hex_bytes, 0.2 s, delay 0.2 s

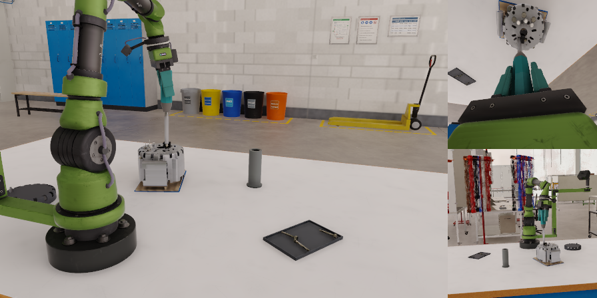R -164 101 1014, 16 98 9, -35 -3 94, 36. Camera 383, 0 26 97, 100 -1 0

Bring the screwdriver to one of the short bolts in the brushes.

7FD804804800800800B8E
